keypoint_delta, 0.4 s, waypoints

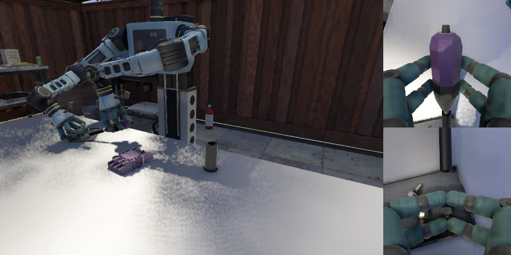R -456 364 874, 66 75 -6, -9 0 -100, 0, tips 19 -6 108, 19 6 108, -19 7 107, -19 -7 107. L -291 311 861, 28 96 -2, -8 0 -100, 27, tips 18 20 130, 19 -23 131, -19 -23 131, -19 21 130. Base. Camera 375, 0 34 94, 100 -1 0

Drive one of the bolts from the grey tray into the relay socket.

R500502500500500501500500501t500501499i500498499m500497499r500502499 L488504499498500516496500487t500476491i501538481m500540475r501461476 B500500500
